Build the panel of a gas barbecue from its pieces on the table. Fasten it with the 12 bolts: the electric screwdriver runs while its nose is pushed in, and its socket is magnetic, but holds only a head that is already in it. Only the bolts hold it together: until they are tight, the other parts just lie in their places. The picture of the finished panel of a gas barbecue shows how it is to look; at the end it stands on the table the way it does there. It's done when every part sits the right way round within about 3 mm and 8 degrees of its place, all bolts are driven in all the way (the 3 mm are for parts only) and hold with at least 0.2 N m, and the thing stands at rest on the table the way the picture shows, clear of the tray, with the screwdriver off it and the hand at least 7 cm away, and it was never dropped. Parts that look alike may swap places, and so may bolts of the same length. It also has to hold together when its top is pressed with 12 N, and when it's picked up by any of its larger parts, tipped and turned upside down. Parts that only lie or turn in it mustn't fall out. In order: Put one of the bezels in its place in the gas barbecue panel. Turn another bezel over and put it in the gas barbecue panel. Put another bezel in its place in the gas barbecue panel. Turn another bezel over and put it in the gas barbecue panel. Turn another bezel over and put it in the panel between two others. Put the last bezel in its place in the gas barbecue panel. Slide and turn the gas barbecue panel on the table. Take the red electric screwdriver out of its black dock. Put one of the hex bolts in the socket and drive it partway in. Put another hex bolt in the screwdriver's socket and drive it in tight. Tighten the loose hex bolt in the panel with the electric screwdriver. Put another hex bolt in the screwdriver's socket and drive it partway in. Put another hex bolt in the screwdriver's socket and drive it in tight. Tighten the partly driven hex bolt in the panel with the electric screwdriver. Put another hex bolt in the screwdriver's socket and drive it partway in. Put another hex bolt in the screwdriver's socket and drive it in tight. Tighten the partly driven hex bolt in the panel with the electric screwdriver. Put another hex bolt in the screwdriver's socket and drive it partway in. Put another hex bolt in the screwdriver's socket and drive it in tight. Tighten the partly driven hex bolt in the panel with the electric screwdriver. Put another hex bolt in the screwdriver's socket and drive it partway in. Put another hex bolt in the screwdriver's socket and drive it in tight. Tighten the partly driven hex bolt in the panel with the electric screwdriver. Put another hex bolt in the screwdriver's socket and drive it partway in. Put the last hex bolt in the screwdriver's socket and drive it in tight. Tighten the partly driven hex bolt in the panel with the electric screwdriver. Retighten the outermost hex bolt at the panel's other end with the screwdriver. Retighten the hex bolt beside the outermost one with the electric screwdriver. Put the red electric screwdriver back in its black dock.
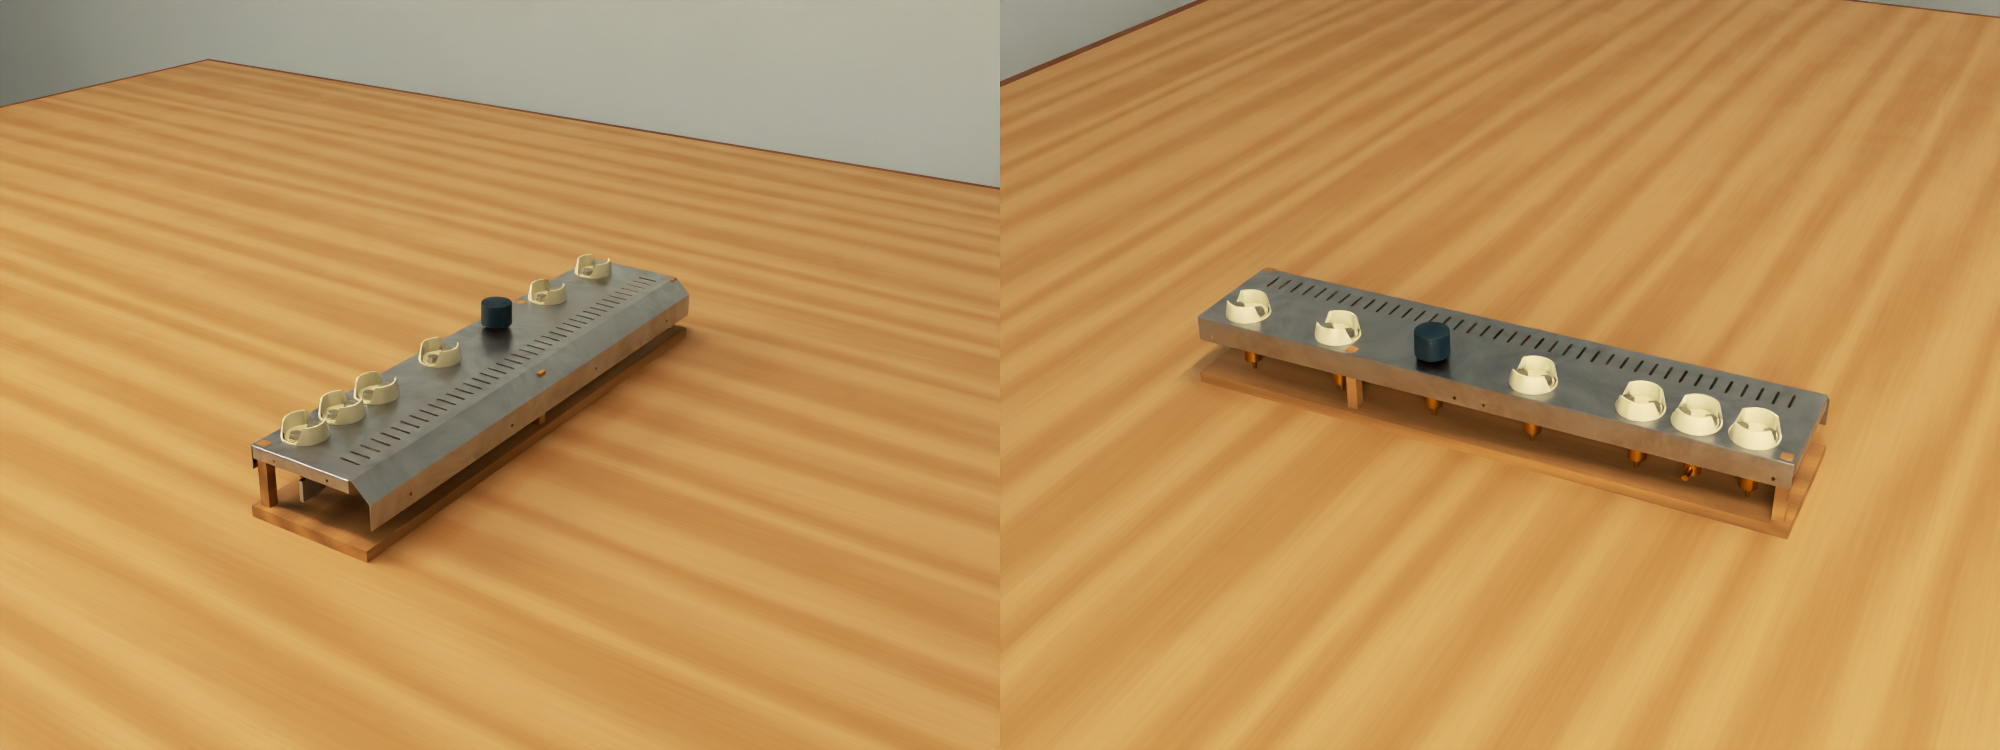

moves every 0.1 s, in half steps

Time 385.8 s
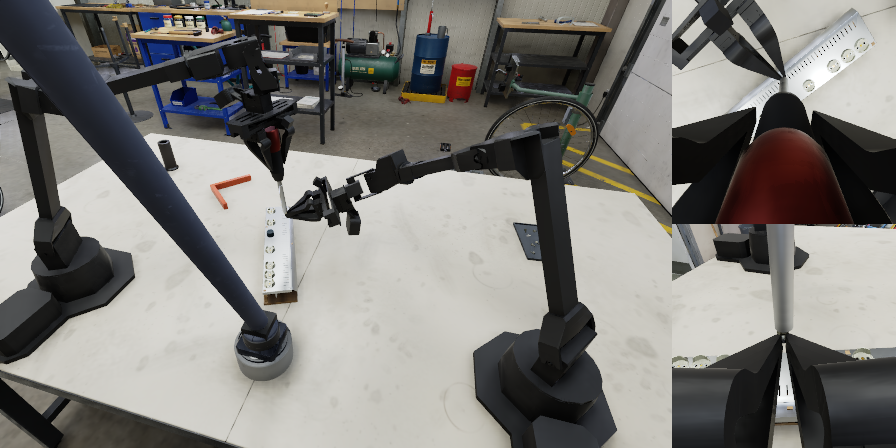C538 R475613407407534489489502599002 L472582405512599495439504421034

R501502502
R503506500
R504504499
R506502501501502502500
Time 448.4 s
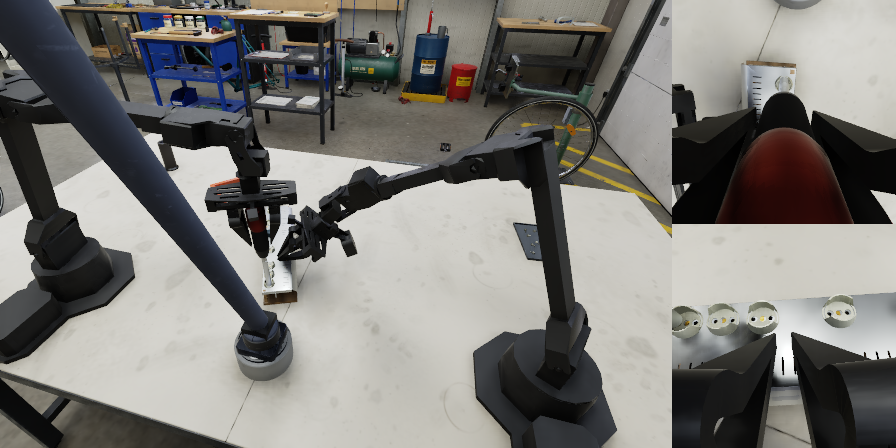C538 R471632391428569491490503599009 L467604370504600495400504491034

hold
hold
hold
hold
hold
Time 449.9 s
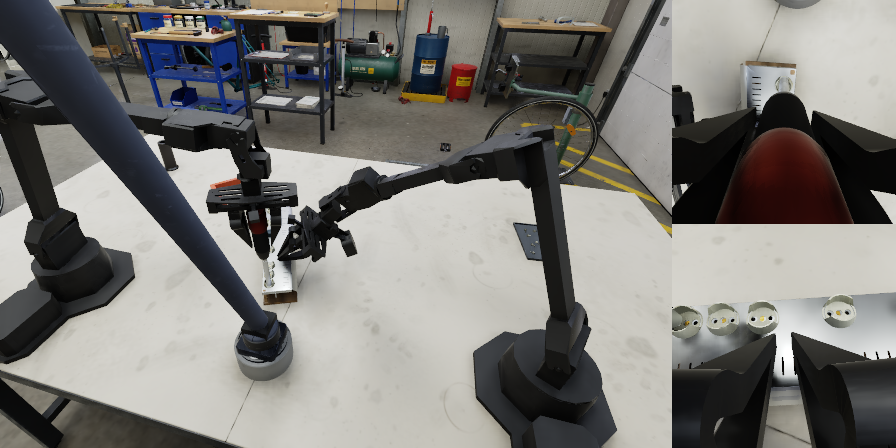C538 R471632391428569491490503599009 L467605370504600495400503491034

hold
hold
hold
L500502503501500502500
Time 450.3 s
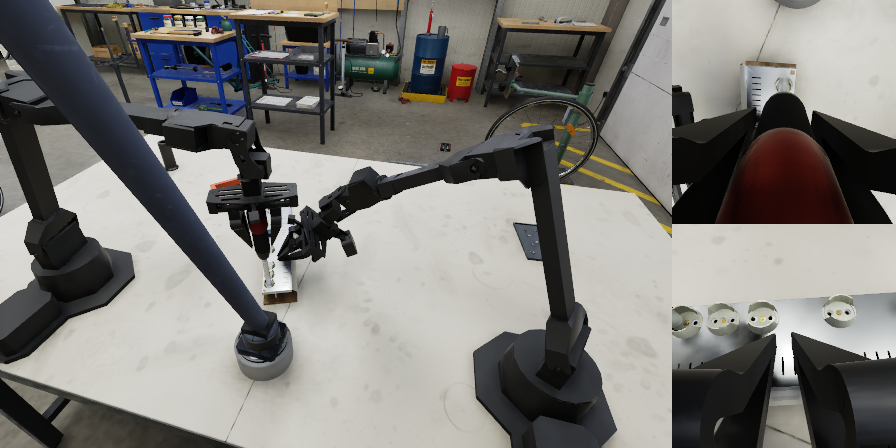C538 R471632391428569491490503599009 L467605370504600495400503491034

L503476500501500494500
L504454499500500490500
L504444499499500488500
L504442499
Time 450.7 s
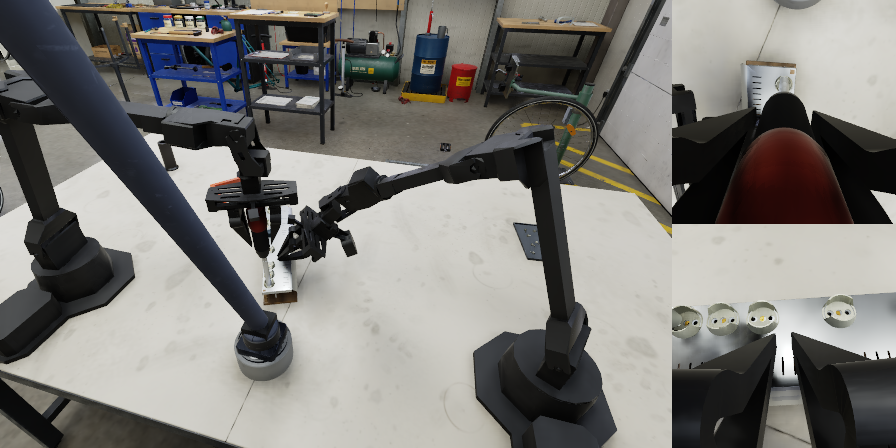C538 R471632391428569491490503599009 L467604370504600495400503491034

L504434499
L503430500
L503432500
L502438499
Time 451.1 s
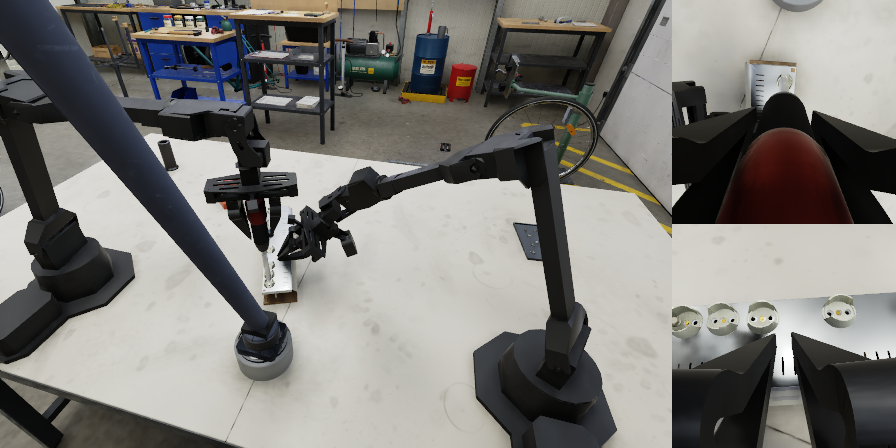C538 R471632391428569491490503600009 L468599370504600495400503491034

L502446499
hold
hold
hold
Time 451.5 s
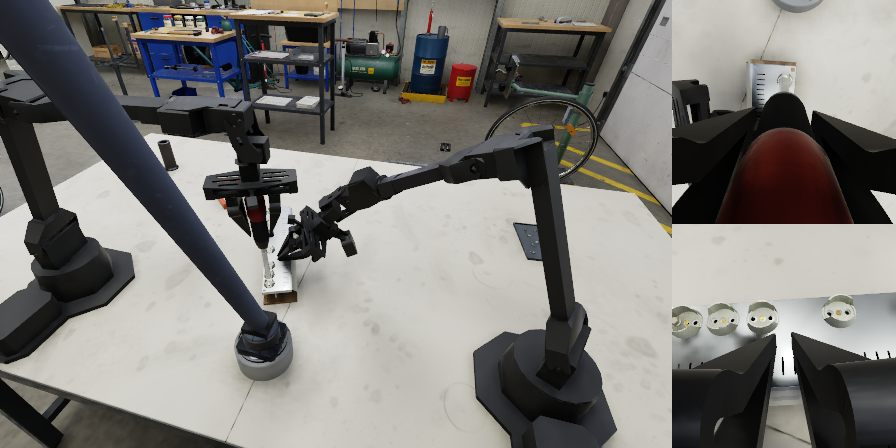C538 R471632391428569491490503600009 L468598370504600495400503491034

hold
hold
hold
hold
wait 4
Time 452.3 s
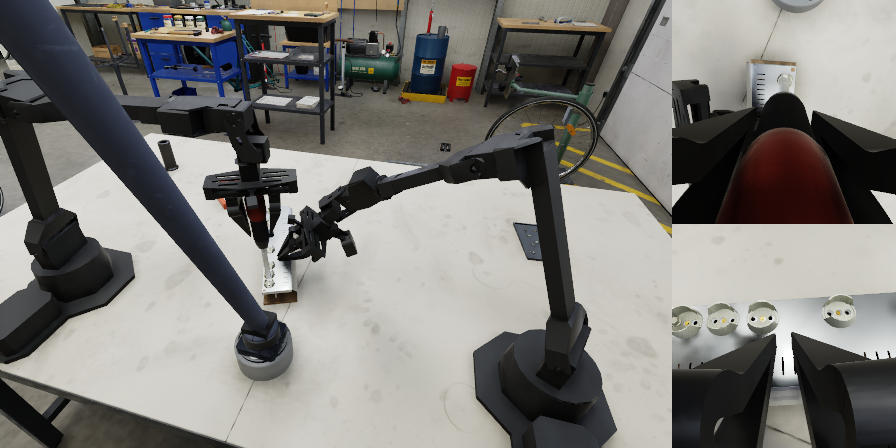C538 R471632391428569491490503600009 L468598370504600495400504491034

hold
hold
hold
hold
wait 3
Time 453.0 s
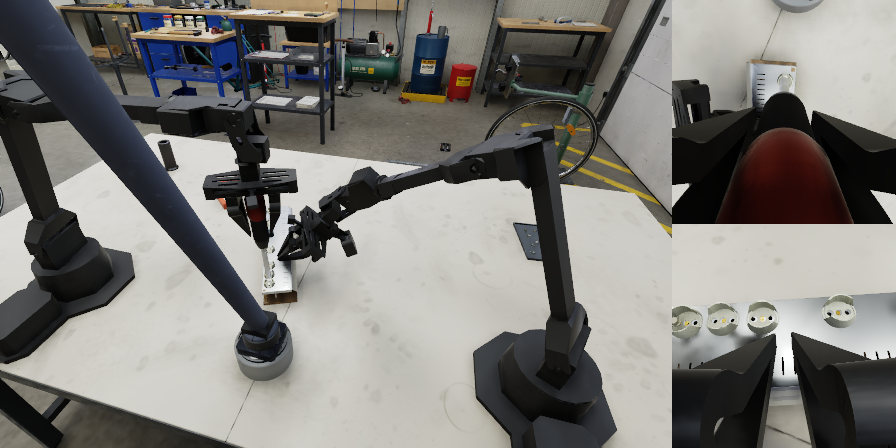C538 R471632391428569491490503600009 L468598370504600495400504491034

hold
hold
hold
hold
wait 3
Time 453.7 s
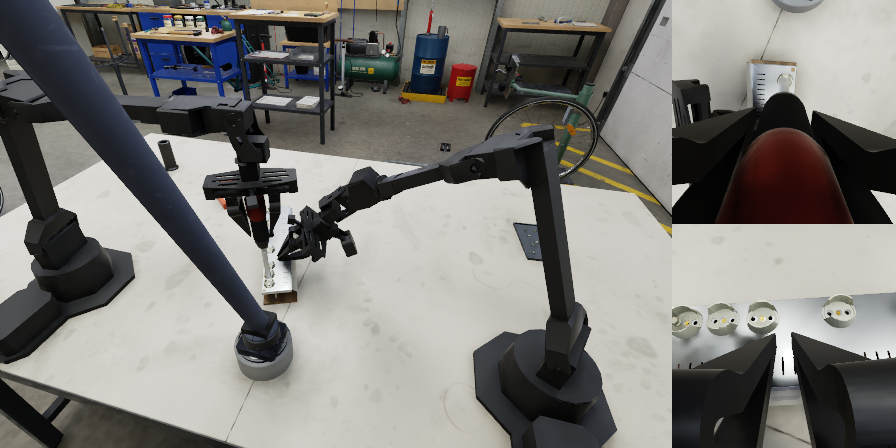C538 R471632391428569491490502600009 L468598370504600495400504491034

hold
hold
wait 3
L500462500
hold
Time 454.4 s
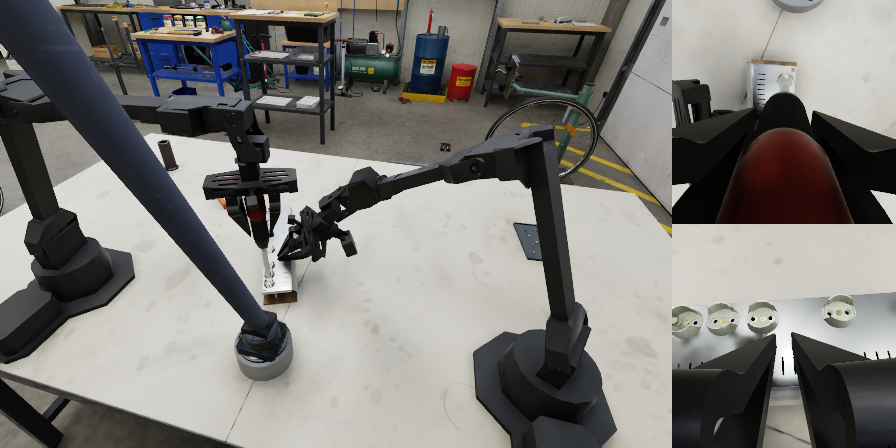C538 R471632391428569491490502600009 L468598370504600495400504491034

hold
hold
hold
hold
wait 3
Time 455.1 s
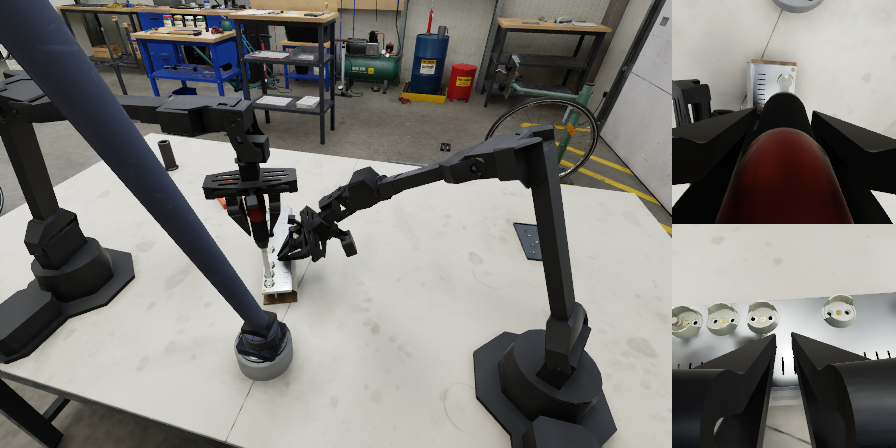C538 R471632391428569491490502600009 L468598370504600495400504491034

hold
hold
hold
hold
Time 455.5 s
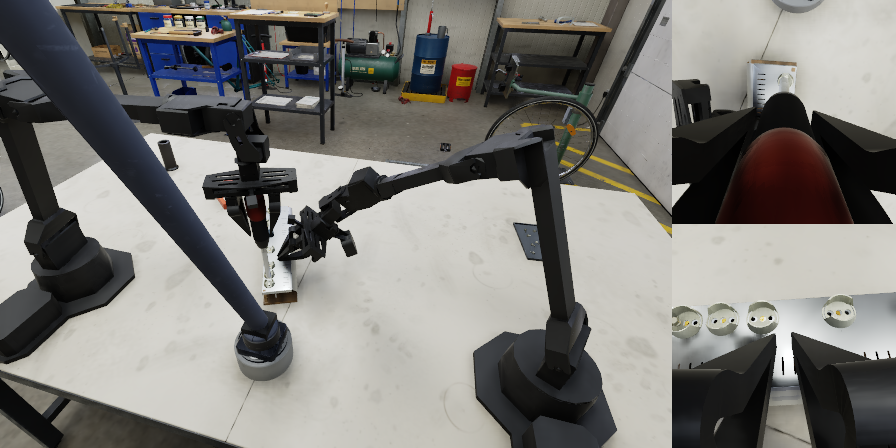C538 R471632391428569491490502600009 L468598370504600495400504491034

hold
hold
hold
hold
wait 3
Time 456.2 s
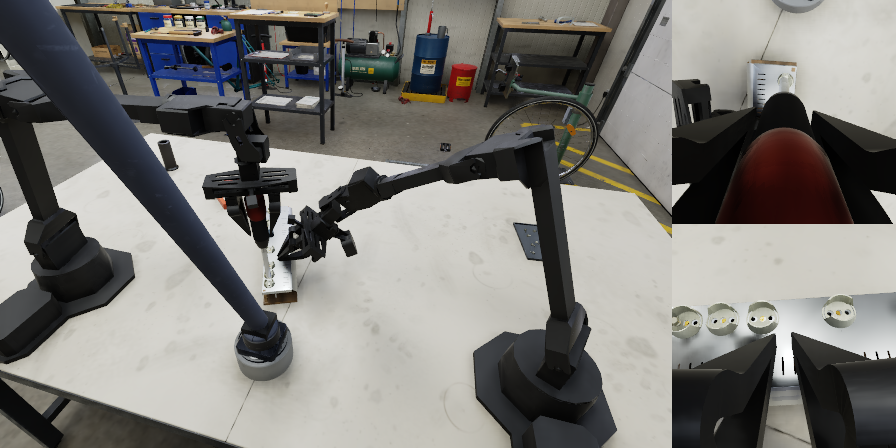C538 R471632391428569491490502600009 L468598370504600495400504491034

hold
hold
hold
hold
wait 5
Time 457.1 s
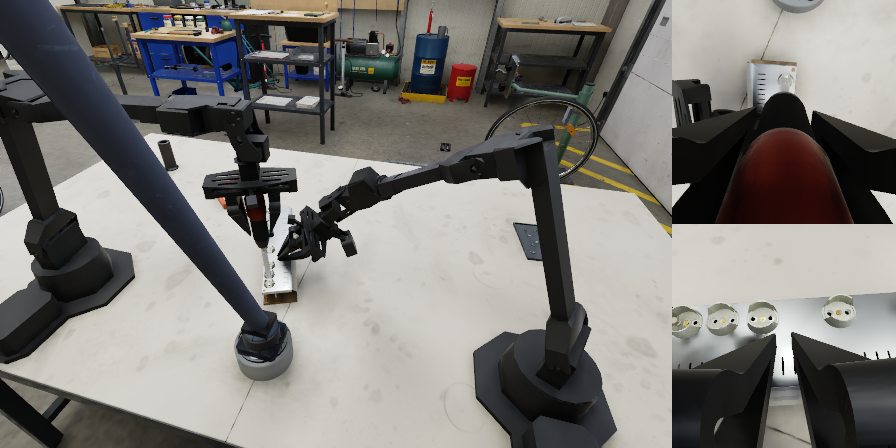C538 R471632391428569491491502600009 L468598370504600495400504491034

hold
hold
hold
hold
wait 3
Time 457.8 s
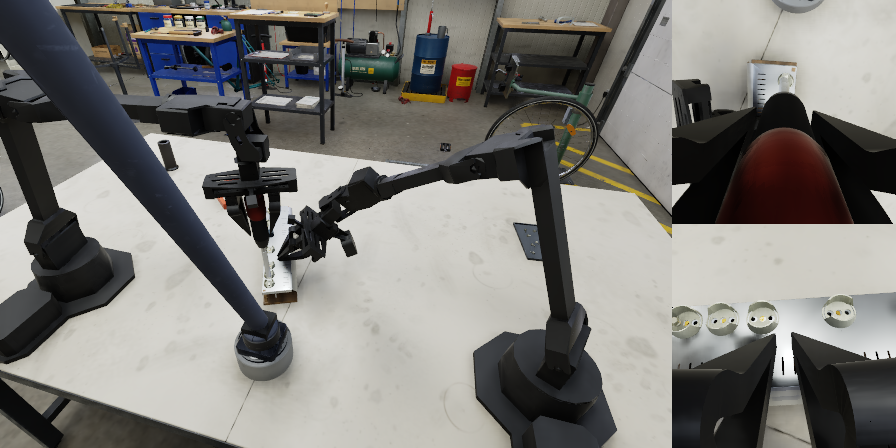C538 R471632391428569491491502600009 L468598370504600495400504491034

hold
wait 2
R509524491498498494500
R499486498503498500500
R490454503505500506500
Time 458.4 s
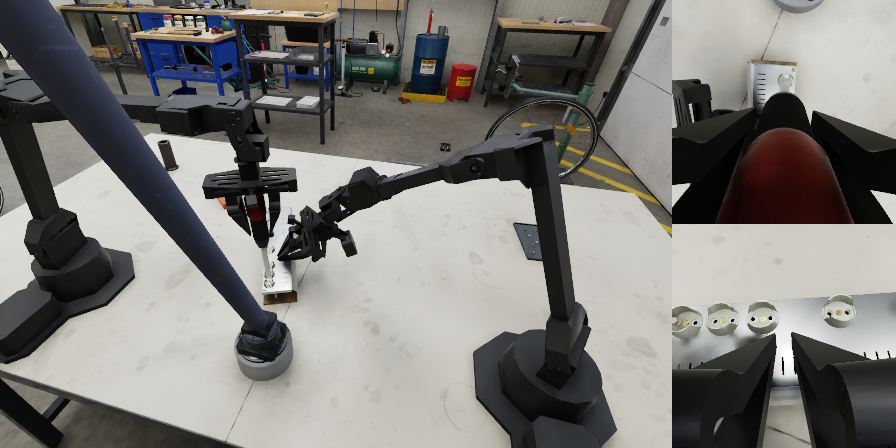C538 R471632391428569491491502600009 L468598370504600495400504491034

R488442504506500508500
R494436505506500508500
R504432502505502506500
R522436496502506503500
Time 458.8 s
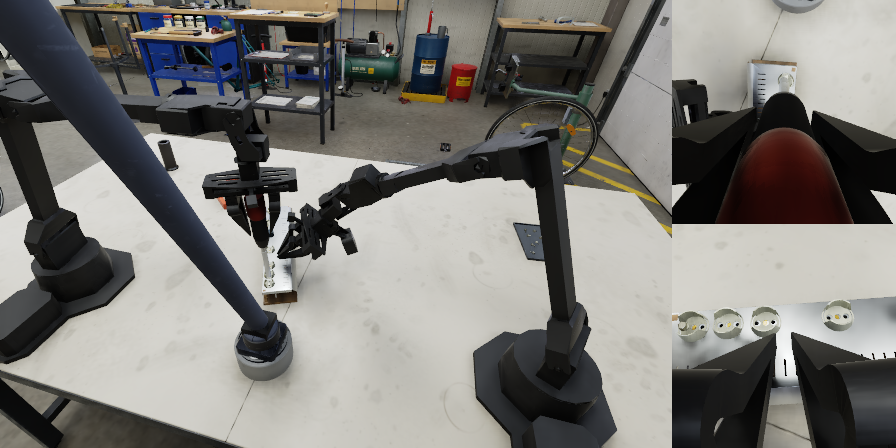C538 R471629391428569491491503600009 L468598370504600495400504491034

R545442490501510502500
R567450484499514498500
R586454480498518494500
R601458476495522494500
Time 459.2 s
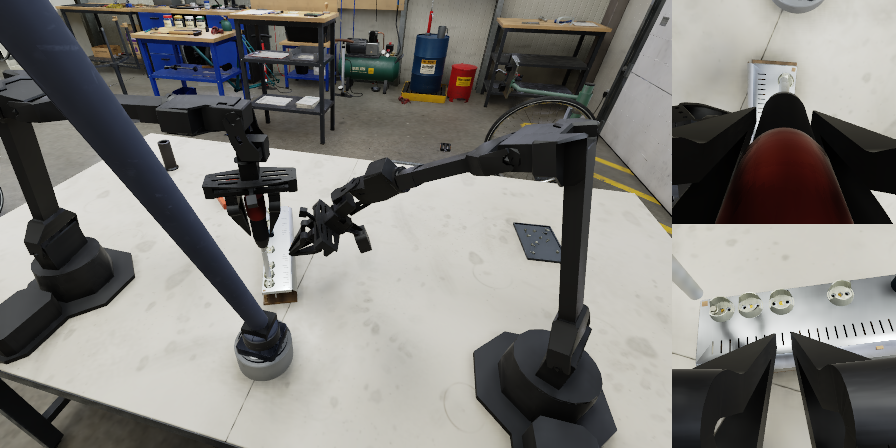C538 R478625388429571493496505600009 L468597370504600495400504491034

R616464473494526492500
R625470472493528490500
R628474469492528489500
R630478468492528489500
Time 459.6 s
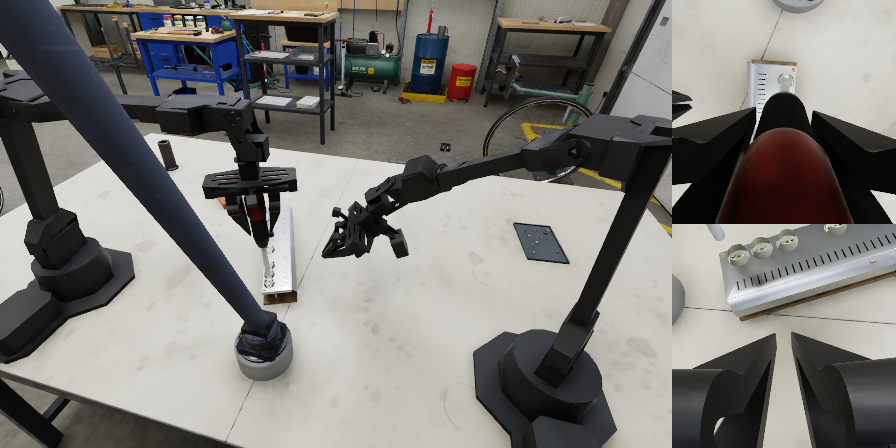C538 R499623382435576499513512598009 L468597370504600495400504491034

R634482470492528489500
R635488475491530487500
R635492479491532487500
R636496484489532485500
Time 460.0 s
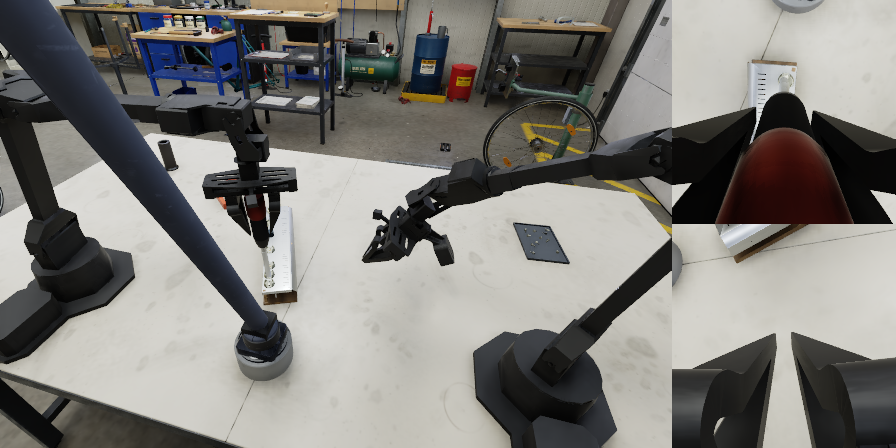C538 R520622378441581504530517594009 L468597370505600495400504491034

R637500488489534485500
R638502497487534485500
R638500504487536485500
R637498512487538485500
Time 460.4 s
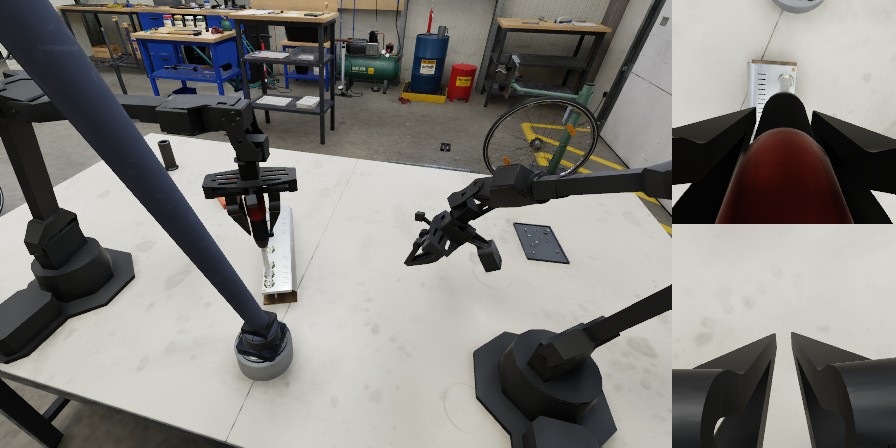C538 R542623377449586508549521585009 L468597370505600495400504491034

R633500517488538484500
R630502527488540484500
R628502538486540483500
R628502551486542483500
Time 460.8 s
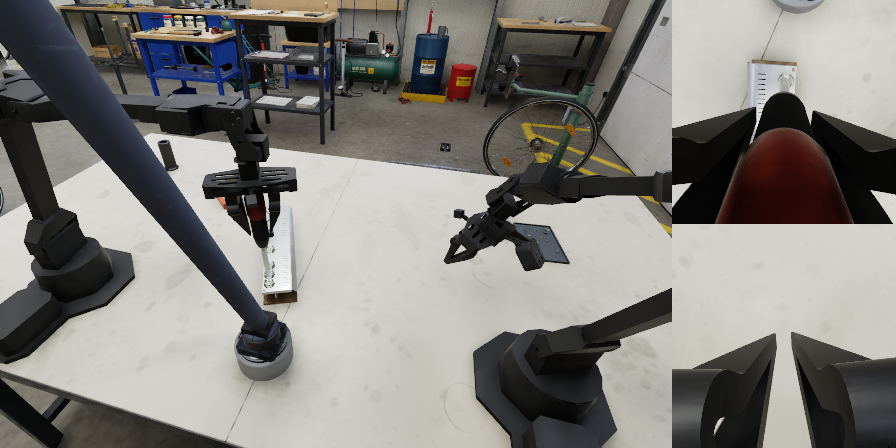C538 R563624380459591511568522570009 L468597370505600495400504491034

R626500562486540483500
R624502566488542484500
R622500570488542484500
R619500572488542484500
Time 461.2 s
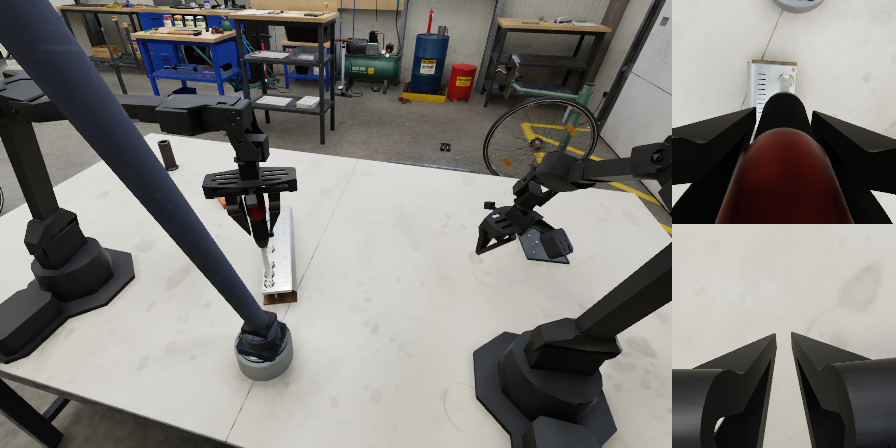C538 R580625387469594510582522552009 L468597370505600495400504491034

R613500579487540482500
R611502583487540482500
R609504589487540482500
R608508592488540484500
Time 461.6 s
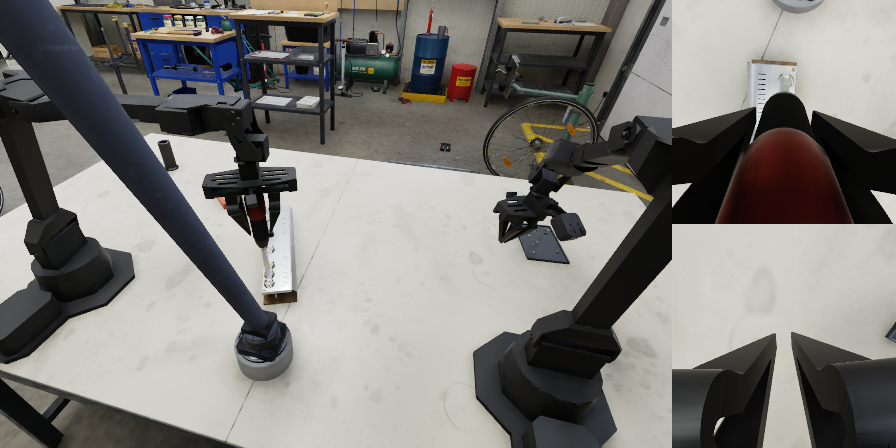C538 R600627400481598507595517527009 L468597370505600495400504491034

R606510596488540484500
R603514596488540484500
R598518592490538483500
R592520587491536484500
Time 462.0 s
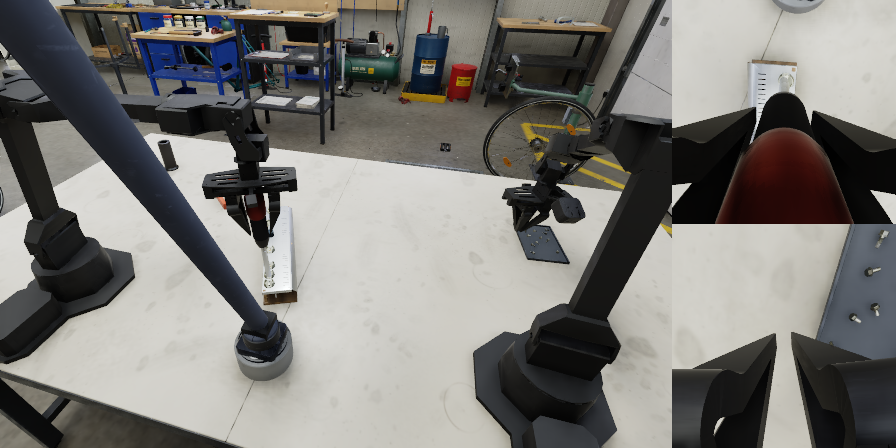C538 R614630412489599503599511506009 L468597370505600495400504491034

R580522578492530486500
R569522566495526489500
R555520552496518491500
R540516538498514494500
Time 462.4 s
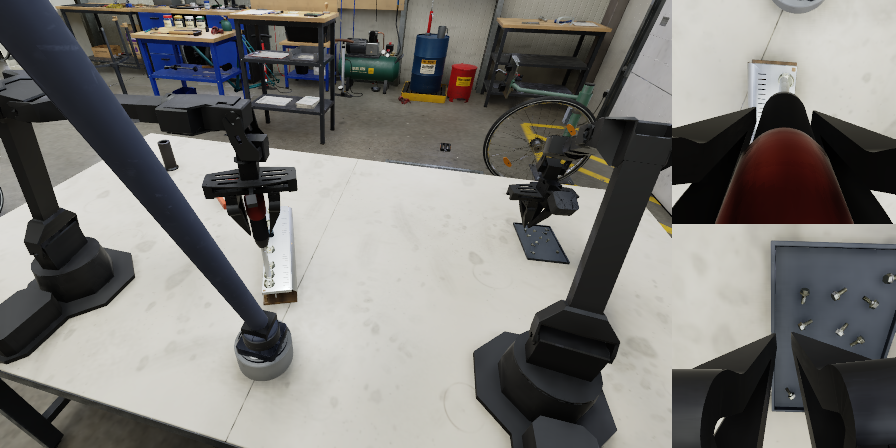C538 R627636424496600498599504487009 L468597370505600495400504491034

R526512526
R517508517
hold
R511494512505500496500
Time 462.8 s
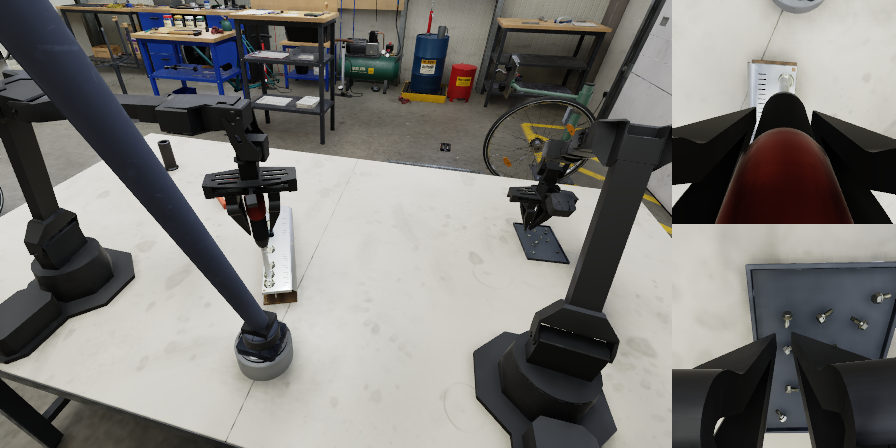C538 R629639426496600496599503484009 L468597370505600495400504491034

hold
hold
hold
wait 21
R505494506
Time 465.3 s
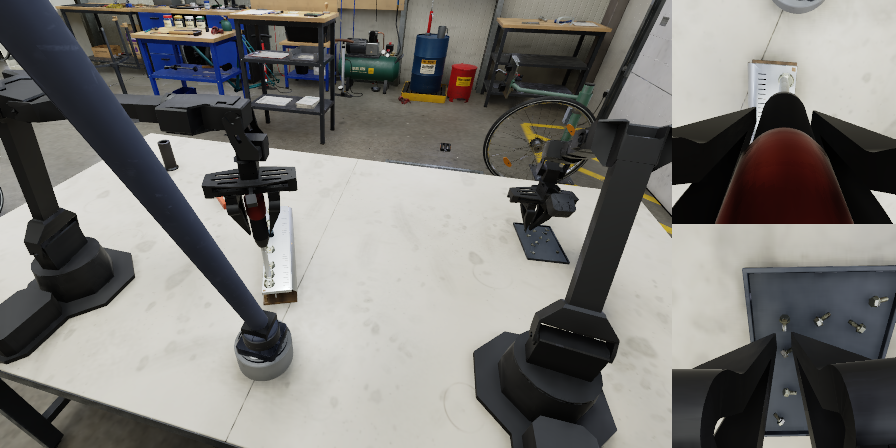C538 R629640426497600497599502484009 L468597370505600495400504491034

R502504503503498500500
R503510500
R502514499501496502500
R504512499
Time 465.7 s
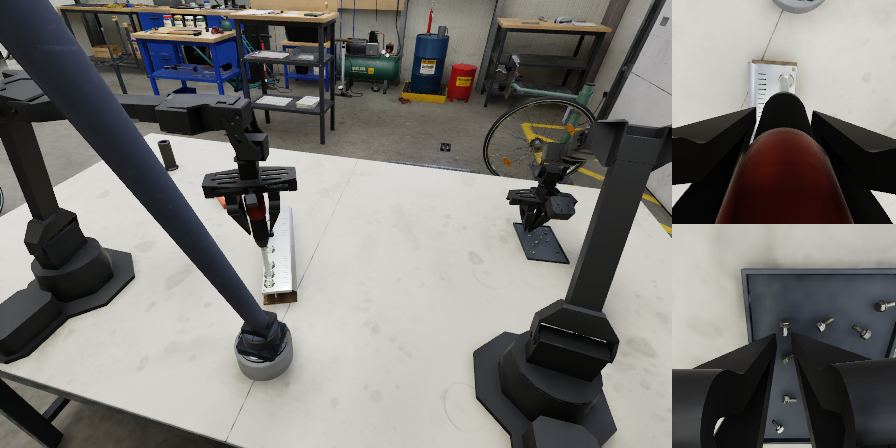C538 R629641426497600497599503485009 L468597370505600495400504491034

R504508502502498499500
hold
hold
hold
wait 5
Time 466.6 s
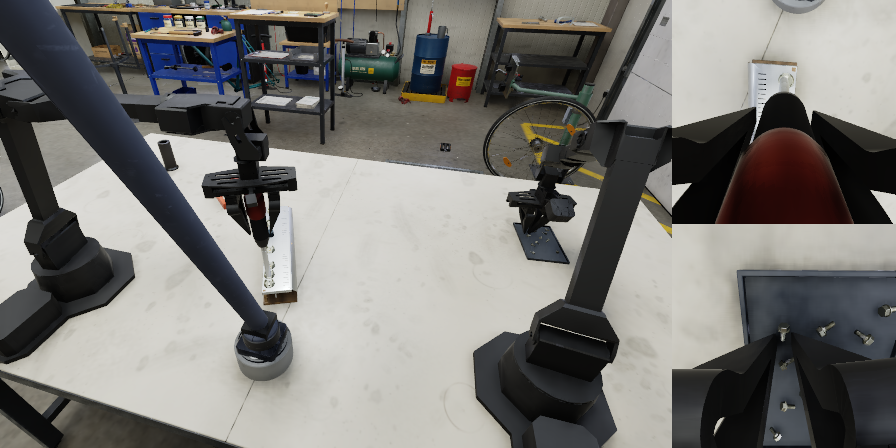C538 R630643426497600497599503486009 L468597370505600495400504491034

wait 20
R502488503503500498500
R503480508506500498491
R503478508
hold
hold
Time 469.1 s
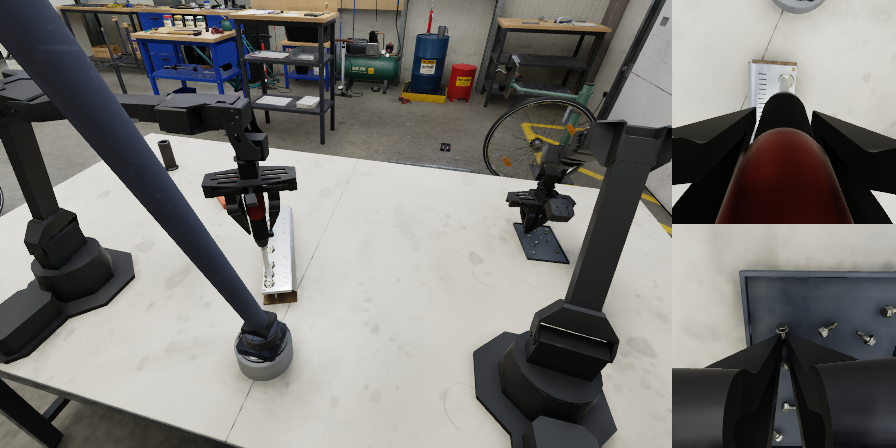C538 R629643426497600497599503486002 L468597370505600495400504491034

hold
hold
hold
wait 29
R506474508 L502464503
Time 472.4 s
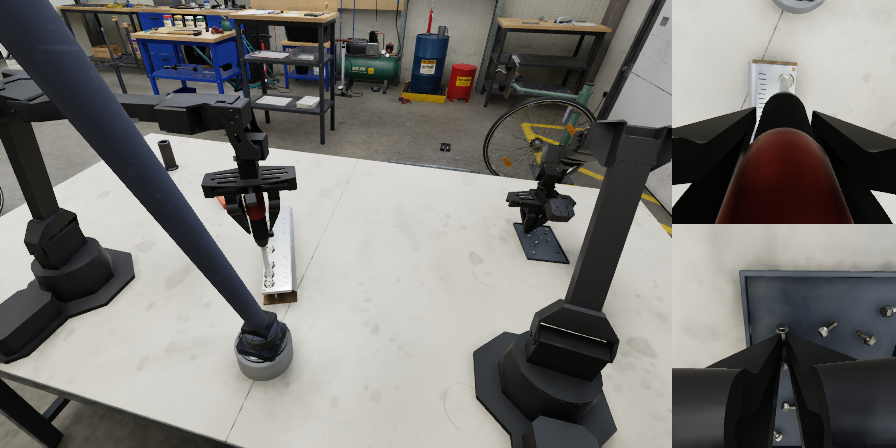C538 R630643426497600498599503486002 L468597370505600495400505491034

R505464511508500497500 L503454510500498490500
R504454512509500496500 L505444524
R502448513 L506436543501494487500
R497442512510496497500 L510436565502488489500
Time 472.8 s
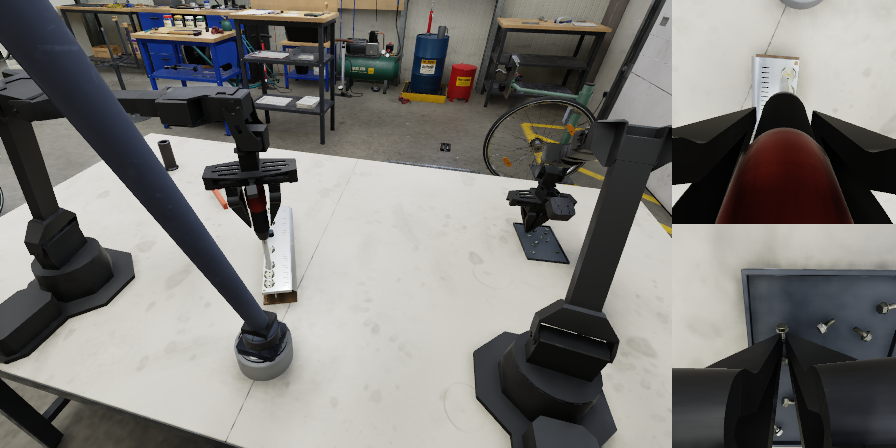C538 R629641426497600498599503486002 L468594373506600495401505490034

R482444506508492501500 L513438587501482492500
R464444501510484507500 L517438606501478492500
R440444499512476513500 L518442618501476492500
R417448494516466518500 L519448619503476493500
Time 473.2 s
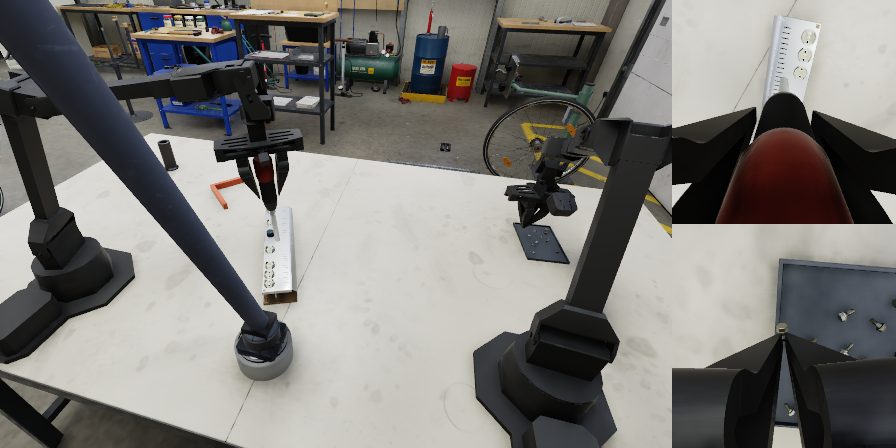C538 R624637425492600500600508495002 L471587389508600496403507478034

R394452493518458524500 L514450608504480492500
R376454488520452528500 L511456588504484492500
R364456489522450531500 L508462566503488493500
R357454487526448533500 L507470544
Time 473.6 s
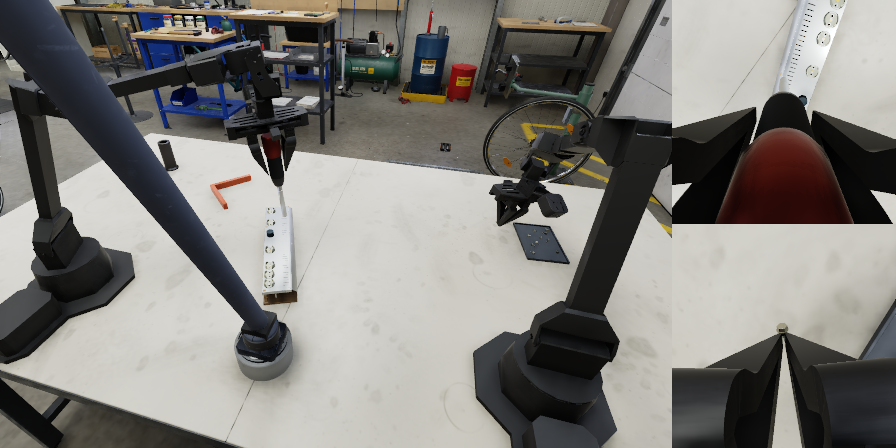C538 R605633423476597503594523523002 L472583403510600498405509470034

R355450486526450533500 L503474525501496494500
R355450486527450535500
R355454486527452535500 L502480503
R353458485527452535500
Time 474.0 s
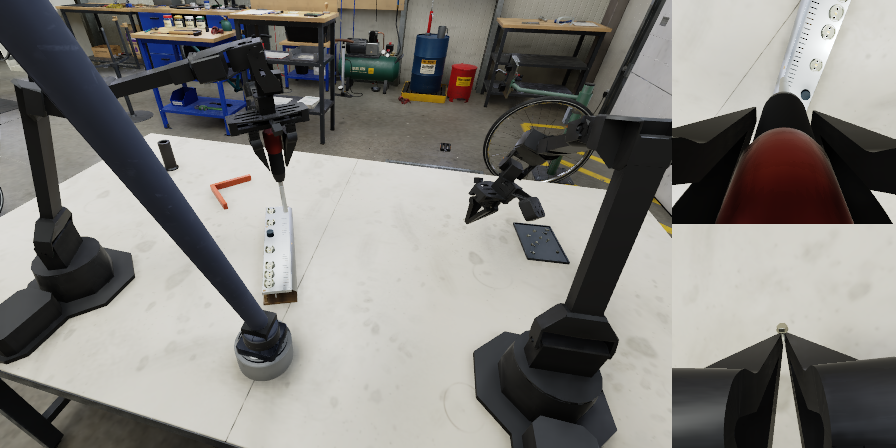C538 R585630421459591505580533549002 L472583405510600499406509468034

R354458482527454535500
R354458482529456533500
R357458482530458535500
R357458482530460535500
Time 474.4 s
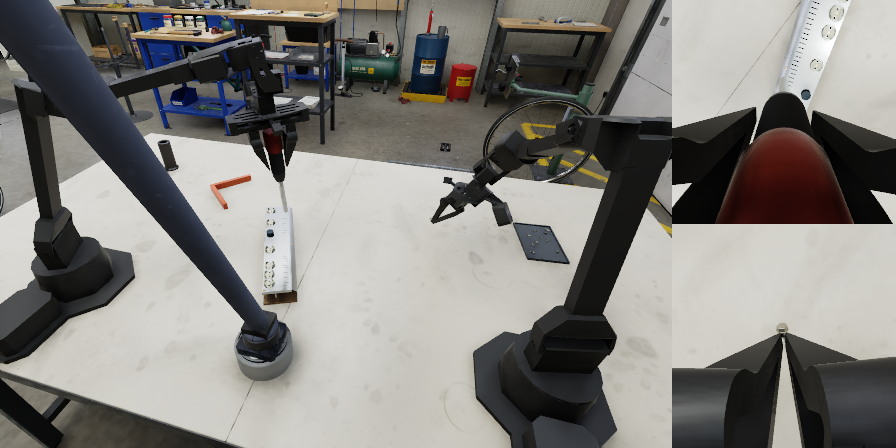C538 R563627417442582503557538573002 L472582405510600499406509468034

R358456481530462535500
R358460481530466535500
R359468478527468535500
R357474480526468536500
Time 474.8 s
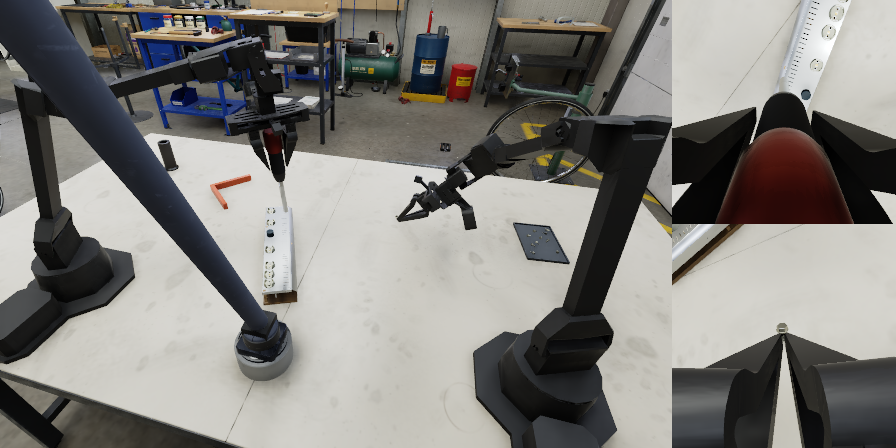C538 R538622414426568500530533590002 L472582405510600499406509468034

R355474483525470534500
R355472486527472535500
R354464492530474535500
R355460493530476535500
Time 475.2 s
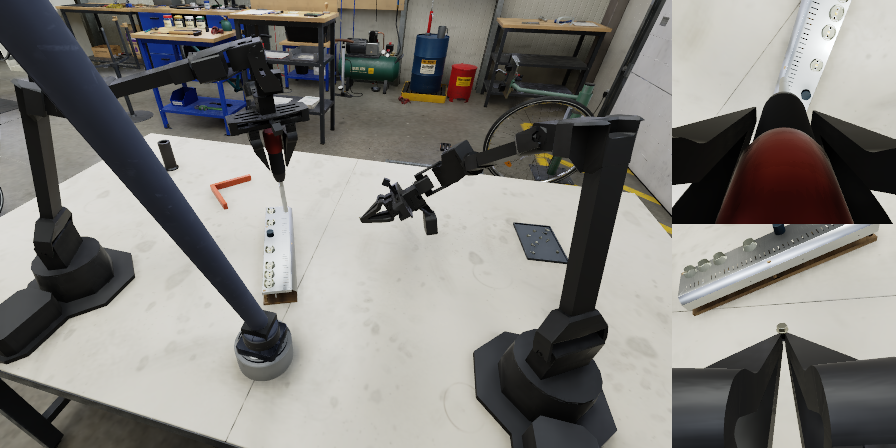C538 R515619411416554495508523597002 L472582405510600499406509468034

R354460492527478535500
R357460490526480533500
R363462488525484531500
R374468489523486528500
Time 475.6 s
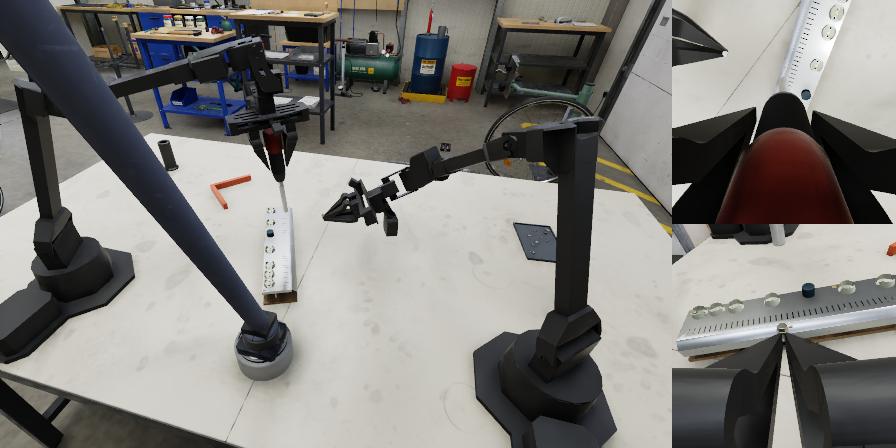C538 R494616408409541491494509599002 L473582405510600499406509468034

R387476493519490523500
R403482496513494518500
R423488499509498513500
R443490499
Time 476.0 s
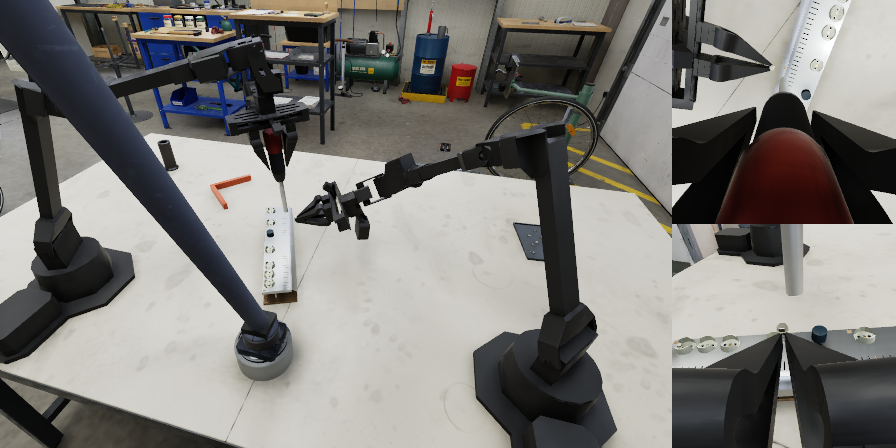C538 R479616406407534489489503599002 L473582405510600499406509468034

R461490504
R474488504
R483486507
hold
